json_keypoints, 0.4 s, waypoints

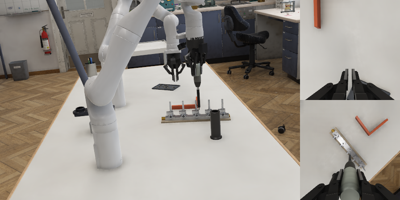R 453 -7 238, 0 0 -100, 77 64 0, 32. L 398 432 99, -1 -12 -99, -99 17 -1, 8. Camera 217 -1520 623, 1 95 -31, 99 -4 -10
{"right": {"points": [452.6, -7.0, 358.3, 432.7, -23.4, 238.2, 472.7, 9.8, 238.4]}, "left": {"points": [399.4, 446.5, 217.7, 383.9, 434.3, 98.5, 411.4, 429.7, 98.7]}}

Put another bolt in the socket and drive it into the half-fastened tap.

{"right": {"points": [452.8, -9.6, 346.4, 436.5, -21.5, 226.2, 468.9, 5.4, 226.5]}, "left": {"points": [350.9, 504.7, 203.6, 338.6, 514.8, 83.8, 367.1, 509.5, 83.9]}}
